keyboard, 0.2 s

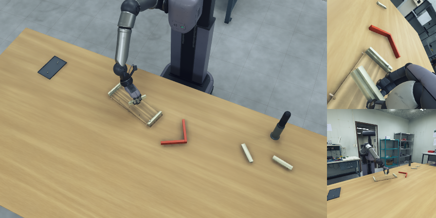R -154 1489 990, 1 100 0, 62 0 -78, 11, tips 12 24 105, 18 48 105, 3 47 105, -11 44 102. Base. Camera 1552, -1 85 53, 100 1 0

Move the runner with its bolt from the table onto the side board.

> d14 f7 s17 q7 x11 ring 0 2 0
